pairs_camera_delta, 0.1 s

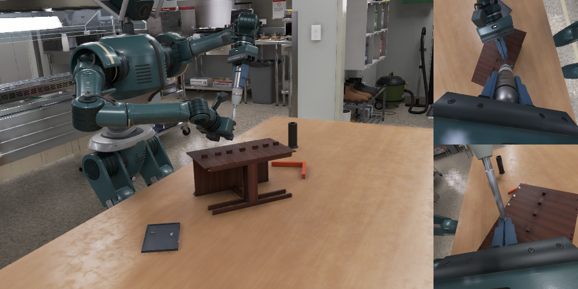R 40 -26 1425, 44 32 84, 86 10 -50, 1. L 71 -199 1446, -15 99 -6, -49 -2 87, 34. Base. Camera 595, -5 -95 -29

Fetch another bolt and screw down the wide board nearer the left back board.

R: position x=+0 y=-1 z=+0 rotation rx=+0.2 ry=+0.1 rz=-0.1 grip=-1 | L: position x=+0 y=+1 z=-1 rotation rx=+3.9 ry=-25.5 rz=+1.5 grip=-34 | base forward=+0 left=+0 turn_left=+0.0
